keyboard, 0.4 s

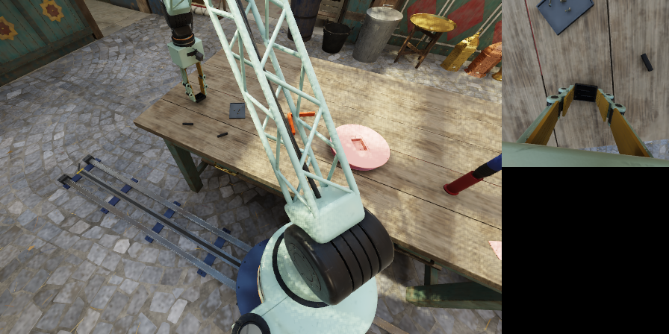R -268 618 866, 1 100 0, -68 0 -73, 58. Base. Camera 663, 0 83 56, 100 0 0

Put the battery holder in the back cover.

> d52 r26 s24 e10 x9
